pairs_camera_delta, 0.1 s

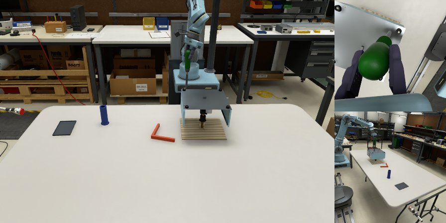R 101 -303 1363, -33 90 28, -52 -42 74, 34. Base. Camera 811, 1 -87 -49

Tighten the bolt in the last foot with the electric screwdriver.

position x=+1 y=-13 z=+21 rotation rx=+0.1 ry=+0.2 rz=+0.0 grip=-34
